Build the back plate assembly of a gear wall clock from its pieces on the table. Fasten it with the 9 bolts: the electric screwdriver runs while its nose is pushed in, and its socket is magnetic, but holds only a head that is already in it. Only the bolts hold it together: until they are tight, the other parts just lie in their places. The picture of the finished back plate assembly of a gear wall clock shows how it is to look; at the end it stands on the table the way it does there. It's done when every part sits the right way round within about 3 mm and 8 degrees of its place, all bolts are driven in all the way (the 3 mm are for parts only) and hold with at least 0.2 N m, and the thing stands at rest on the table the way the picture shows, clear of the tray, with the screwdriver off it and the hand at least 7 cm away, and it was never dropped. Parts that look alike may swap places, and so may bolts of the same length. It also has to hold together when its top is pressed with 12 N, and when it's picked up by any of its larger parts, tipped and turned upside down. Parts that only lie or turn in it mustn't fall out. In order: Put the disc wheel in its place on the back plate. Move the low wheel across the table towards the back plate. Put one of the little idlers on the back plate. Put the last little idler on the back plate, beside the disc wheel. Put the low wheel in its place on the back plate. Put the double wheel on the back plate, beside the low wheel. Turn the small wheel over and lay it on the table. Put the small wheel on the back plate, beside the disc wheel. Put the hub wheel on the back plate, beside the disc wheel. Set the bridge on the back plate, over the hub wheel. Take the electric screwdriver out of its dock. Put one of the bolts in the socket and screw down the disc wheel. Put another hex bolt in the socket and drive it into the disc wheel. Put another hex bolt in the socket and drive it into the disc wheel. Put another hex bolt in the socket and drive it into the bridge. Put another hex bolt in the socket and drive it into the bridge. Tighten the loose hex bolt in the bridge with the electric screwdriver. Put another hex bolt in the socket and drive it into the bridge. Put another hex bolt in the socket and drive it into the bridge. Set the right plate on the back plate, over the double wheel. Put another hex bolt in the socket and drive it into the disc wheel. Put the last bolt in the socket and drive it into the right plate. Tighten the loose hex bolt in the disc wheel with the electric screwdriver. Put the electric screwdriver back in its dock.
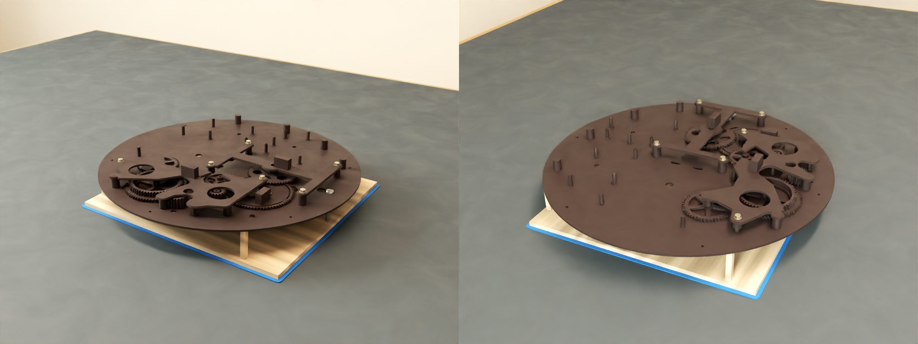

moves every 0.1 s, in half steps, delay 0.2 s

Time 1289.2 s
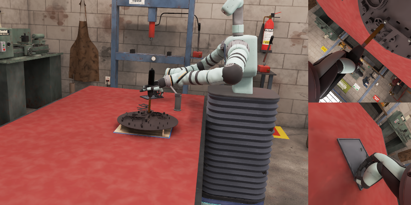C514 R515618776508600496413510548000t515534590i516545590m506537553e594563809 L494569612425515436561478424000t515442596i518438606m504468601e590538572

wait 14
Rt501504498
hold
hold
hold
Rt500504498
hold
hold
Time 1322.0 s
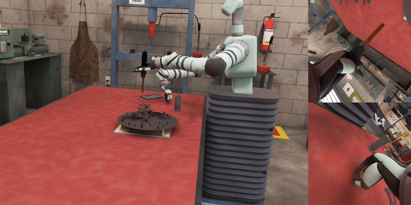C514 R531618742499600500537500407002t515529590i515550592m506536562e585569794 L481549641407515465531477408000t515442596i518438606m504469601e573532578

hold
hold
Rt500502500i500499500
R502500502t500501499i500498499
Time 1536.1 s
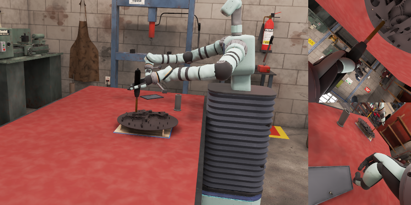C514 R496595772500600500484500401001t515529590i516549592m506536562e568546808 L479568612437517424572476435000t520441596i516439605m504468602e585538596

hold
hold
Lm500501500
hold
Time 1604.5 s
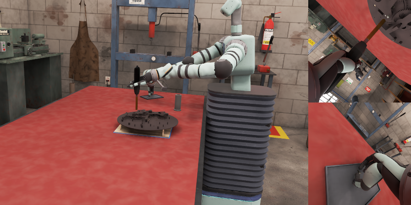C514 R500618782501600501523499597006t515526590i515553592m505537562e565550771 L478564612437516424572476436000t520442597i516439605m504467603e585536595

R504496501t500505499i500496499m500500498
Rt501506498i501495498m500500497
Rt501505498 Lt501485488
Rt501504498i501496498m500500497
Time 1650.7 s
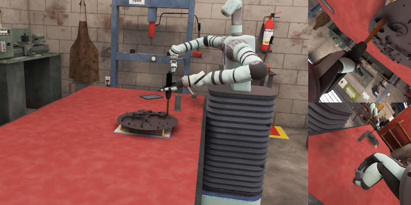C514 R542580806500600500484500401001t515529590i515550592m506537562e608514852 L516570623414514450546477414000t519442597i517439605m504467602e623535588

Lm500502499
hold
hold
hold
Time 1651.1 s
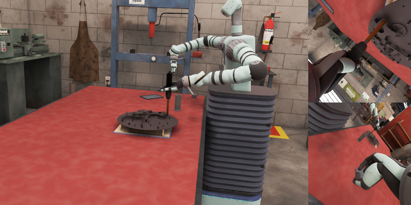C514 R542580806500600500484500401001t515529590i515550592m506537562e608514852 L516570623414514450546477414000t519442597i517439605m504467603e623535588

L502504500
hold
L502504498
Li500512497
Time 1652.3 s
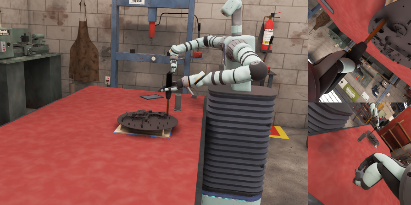C514 R542580806500600500484500401001t515529590i515550592m506537562e608514852 L516570623414514450546477414000t520443597i516439605m504467603e623536588

hold
hold
hold
hold
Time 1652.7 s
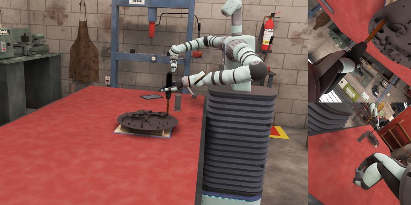C514 R542580806500600500484500401001t515529590i515550592m506537562e608514852 L516570623414514450546477414000t520443597i516439605m504467603e623536588

hold
L502494498
L502482498
L502478498
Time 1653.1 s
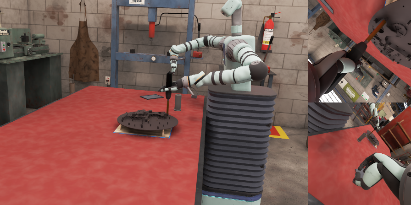C514 R542580806500600500484500401001t515529590i515550592m506537562e608514852 L516570623414514450546477414000t520443597i516439605m504467603e623535588

L500472500t502483487
L502480502
hold
L502494502m500503498
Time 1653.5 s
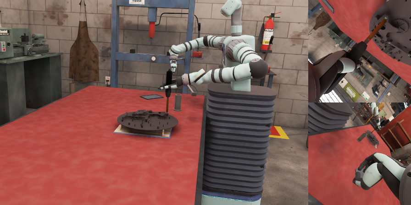C514 R542580806500600500484500401001t515529590i515550592m506537562e608514852 L516566622414513450546477414000t520443597i516439605m504467603e623532587

hold
Lm500503499
Lm500502499
hold
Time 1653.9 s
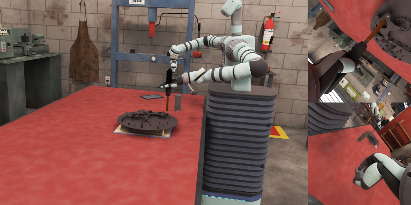C514 R542580806500600500484500401001t515529590i515550592m506537562e608514852 L516566623414513450546477415000t520443597i516439605m504467603e623532587

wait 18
Lm500502500
hold
Lm500502499
Lm500504498
hold
Lm500503498
hold
hold
Lm500502499
hold
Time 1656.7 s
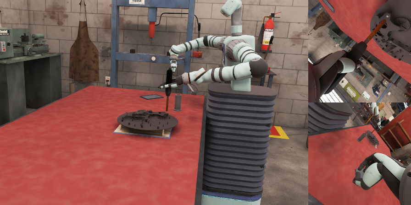C514 R542580806500600500484500401001t515529590i515550592m506537562e608514852 L516566623414513450546477415000t520443597i516439605m504467603e623532587

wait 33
Lt502483486
hold
hold
Lt502484488
hold
hold
Lt502483487
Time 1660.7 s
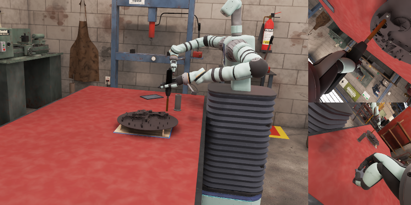C514 R542580806500600500484500401001t515529590i515550592m506537562e608514852 L516566623414513450546477415000t520442597i516439605m504467603e623532587

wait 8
L500484500
L494470499
L475470494502496500500
L452478490502492500500
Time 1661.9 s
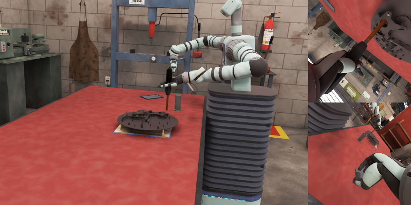C514 R542580806500600500484500401001t515529590i515550592m506537562e608514852 L515563622414513450546477415000t520442597i516439605m504467603e622529587

L433488485500490500500
L420496479500488500500m500503498
L417498477502488500500
L424498478502488500500
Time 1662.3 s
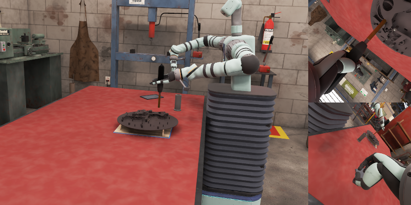C514 R542580806500600500484500401001t515529590i515550592m506537562e608514852 L500561618418512443553477418000t520442597i516439605m504467603e608529587

L432496483502490500500m500502499
L439494486500492500500
L451504488500494498500
L466516491502496498500
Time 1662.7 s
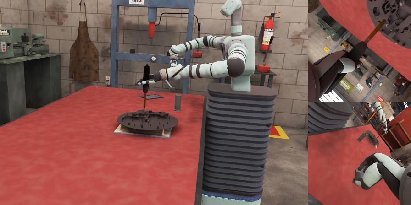C514 R542580806500600500484500401001t515529590i515550592m506537562e608514852 L484561614423512437560478423000t520442597i516439605m504467602e595534591

L483520497502498500500
L496520501
L503512504
L504502501
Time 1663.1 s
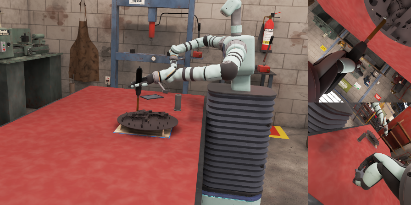C514 R542580806500600500484500401001t515529590i515550592m506537562e608514852 L479566612425512435562478424000t520442597i516439605m504467602e591539594

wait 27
Lm500501500
hold
Lm500502499
hold
Lm500503498
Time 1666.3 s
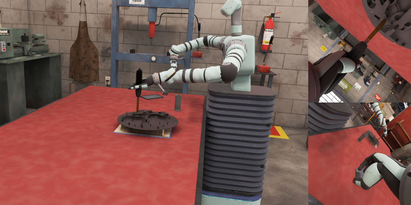C514 R542580806500600500484500401001t515529590i515550592m506537562e608514852 L479567612425513435561478424000t520442597i516439605m504467603e591540594

hold
hold
Lm500502499
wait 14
Lt501483487
hold
hold
hold
Lt502483487
hold
hold
hold
hold
L500496502
L497498507
L493500509
L495500507
L498498502
L500498500
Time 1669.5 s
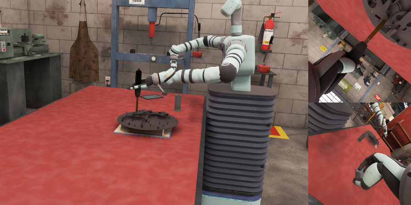C514 R542580806500600500484500401001t515529590i515550592m506537562e608514852 L477568613425512435562478424000t520442597i516439605m504467603e589541595

hold
L504498501
L502500502
L502500500
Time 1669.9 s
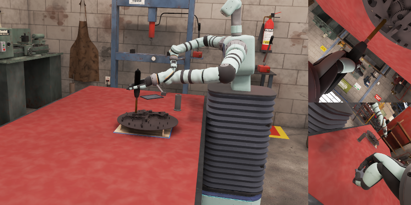C514 R542580806500600500484500401001t515529590i515550592m506537562e608514852 L477568613425513435561478424000t520442597i516439605m504467603e589541595

hold
hold
hold
hold
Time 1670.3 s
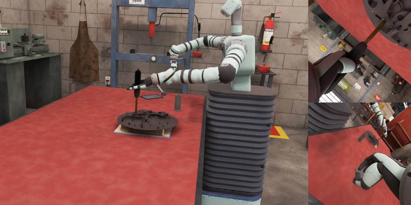C514 R542580806500600500484500401001t515529590i515550592m506537562e608514852 L477568614425513435561478424000t520442597i516439605m504467603e589541595

hold
hold
L502502500
L502506500
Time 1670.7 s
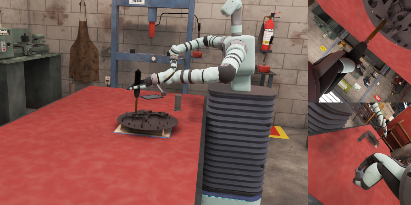C514 R542580806500600500484500401001t515529590i515550592m506537562e608514852 L477568614425513435561478424000t520442597i516439605m504467603e589541595

L502508500
L502508500
hold
hold
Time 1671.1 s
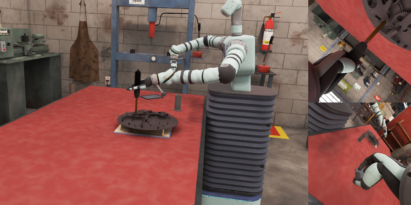C514 R542580806500600500484500401001t515529590i515550592m506537562e608514852 L477569614425513435561478424000t520442597i516439605m504467603e589542595

hold
hold
hold
L504504499
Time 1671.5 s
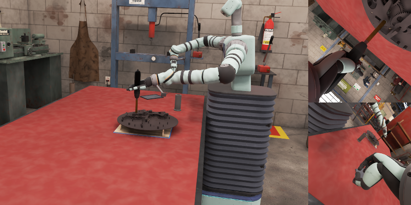C514 R542580806500600500484500401001t515529590i515550592m506537562e608514852 L477569614425514435561478424000t519442597i516439605m504467603e589542595

hold
L502502500
hold
hold
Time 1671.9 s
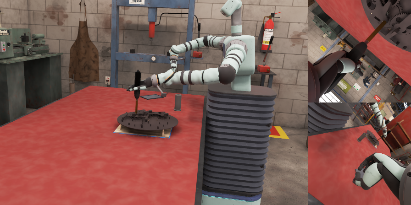C514 R542580806500600500484500401001t515529590i515550592m506537562e608514852 L477570614425514435561478424000t519442597i516439605m504467603e589542595

L502504500
hold
hold
hold
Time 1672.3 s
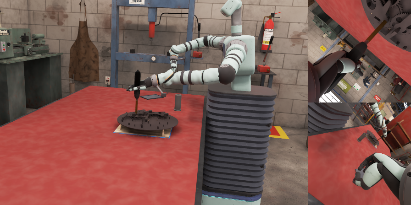C514 R542580806500600500484500401001t515529590i515550592m506537562e608514852 L477570614425513435561478424000t519442597i516439605m504467603e589543595

L502504498
hold
L502506500
hold
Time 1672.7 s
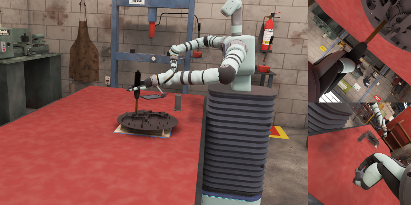C514 R542580806500600500484500401001t515529590i515550592m506537562e608514852 L477570614425513435561478424000t519442597i516439605m504467603e589543595

hold
hold
hold
hold
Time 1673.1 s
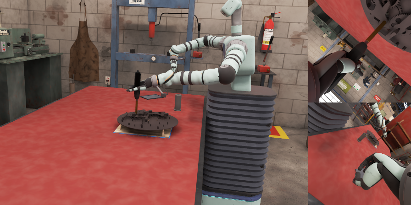C514 R542580806500600500484500401001t515529590i515550592m506537562e608514852 L477570614425514435561478424000t519442597i516439605m504467603e589543596

hold
hold
hold
L502504500t503482486
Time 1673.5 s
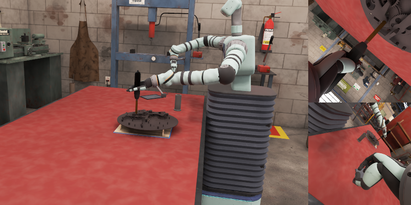C514 R542580806500600500484500401001t515529590i515550592m506537562e608514852 L477570614425514435562478424000t519443597i516439605m504466603e589543596

hold
Li500511497
hold
hold
Lm500503498
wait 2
Lm500503499
L502494498
L502482498
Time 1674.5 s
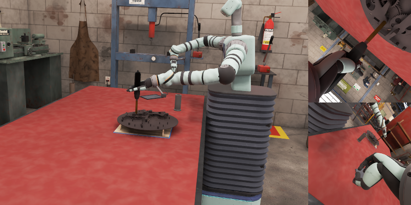C514 R542580806500600500484500401001t515529590i515550592m506537562e608514852 L477570614425514435561478424000t520443597i516439605m504467602e589543596

L502476500
L502472502m500504498
L504480501
hold
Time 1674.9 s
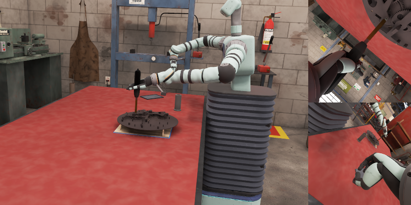C514 R542580806500600500484500401001t515529590i515550592m506537562e608514852 L477567613425513435561478424000t520443597i516439604m504466603e589540595

L504494501
hold
hold
hold
hold
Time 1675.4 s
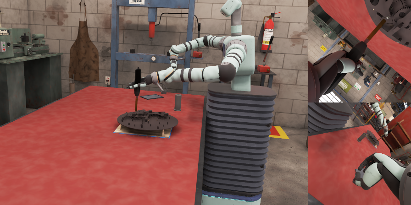C514 R542580806500600500484500401001t515529590i515550592m506537562e608514852 L477566613425513435561478424000t520443597i516439605m504467603e589540594

hold
Li501511498
hold
hold
hold
hold
hold
hold
hold
hold
Lt501482486
hold
hold
hold
hold
hold
hold
hold
hold
Lm500504498
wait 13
Li499511497
hold
hold
hold
hold
hold
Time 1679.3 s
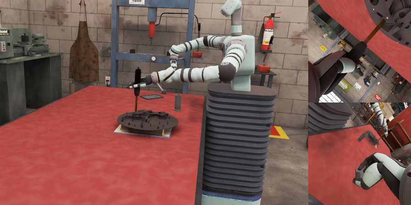C514 R542580806500600500484500401001t515529590i515550592m506537562e608514852 L477566613425513435561478424000t520443597i516439605m504468602e589540594

hold
hold
hold
hold
hold
Lm500504497
hold
Lm500503498
hold
hold
hold
hold
hold
hold
hold
Lm500502499
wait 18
Lt502482485
hold
hold
Lt502483486
hold
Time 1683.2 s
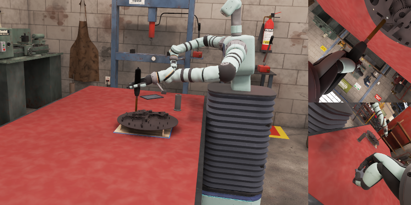C514 R542580806500600500484500401001t515529590i515550592m506537562e608514852 L477566613425513435561478424000t520441596i516438605m504467602e589540594

hold
hold
Lt501483487
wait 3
Lt502482486
hold
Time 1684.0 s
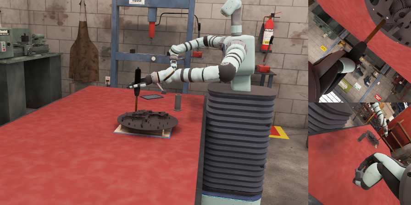C514 R542580806500600500484500401001t515529590i515550592m506537562e608514852 L477566613425513435561478424000t520442597i516439604m504467602e589540594

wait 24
Lt502482485
hold
hold
Lt502482486
hold
hold
hold
hold
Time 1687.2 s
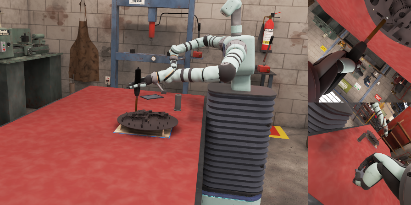C514 R542580806500600500484500401001t515529590i515550592m506537562e608514852 L477566613425513435561478424000t520442597i516439604m504467602e589540594

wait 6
L502482502
L502464502
L503448508502502500500
L506440515502504500500
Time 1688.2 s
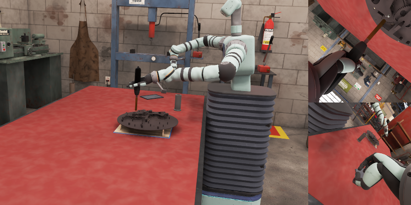C514 R542580806500600500484500401001t515529590i515550592m506537562e608514852 L477563614425512435561478424000t520442597i516439604m504467602e589537594

L512446539500506500500
L517460568500508498500
L518470588500510498500
L517476594500510500500
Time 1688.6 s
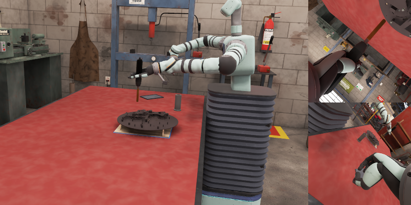C514 R542580806500600500484500401001t515529590i515550592m506537562e608514852 L479553622422513439558477422000t520442597i516439604m504467602e587530593

L514478589500510500500
L511480579500510500500
L511484571502508500500
L514488565502506500500
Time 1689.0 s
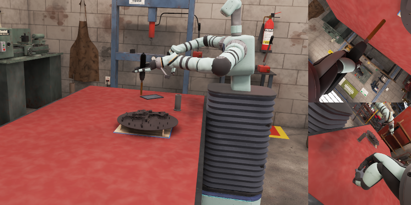C514 R542580806500600500484500401001t515529590i515550592m506537562e608514852 L481549642418512444552477418000t520442597i516439604m504467602e581534597

L515486556502506500500
L512486547500506500500
L510488537500504500500
L511492529502504498500
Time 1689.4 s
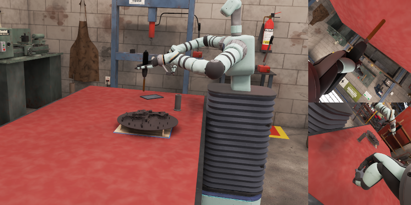C514 R542580806500600500484500401001t515529590i515550592m506537562e608514852 L484546655415512448548477416000t520442597i516439604m504467602e576539601

L509494517
L505496505
L502496502500500500500
L502496500
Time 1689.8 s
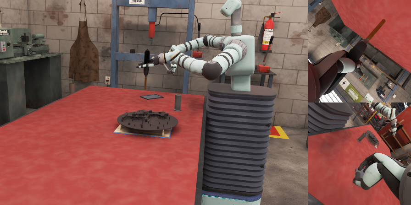C514 R542580806500600500484500401001t515529590i515550592m506537562e608514852 L485546659415513450547477415000t520442597i516439604m504467602e574540602

hold
hold
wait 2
B495504500
B486513500
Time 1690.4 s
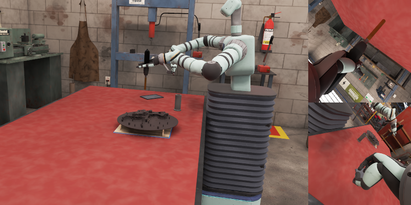C514 R542580806500600500484500401001t515529590i515550592m506537562e608514852 L485546659415513450547477415000t520442597i516439604m504467602e574540602

B475523500
B467531500
B462536500
B461537500
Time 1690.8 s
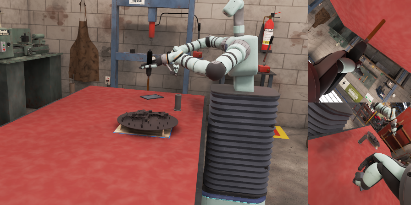C514 R550580796500600500484500401001t515529590i515550592m506537562e617514842 L493546649415513449547477415000t520442597i516439604m504467602e583539591

B464534501
B471528501
B481518500
B492508500
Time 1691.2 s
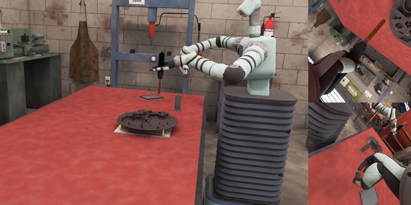C514 R564579777500600501485500401001t515529590i515550592m506537562e629514824 L507546630415513449547478415000t520442597i516439604m504467602e595540575

Lt502481485
hold
hold
hold
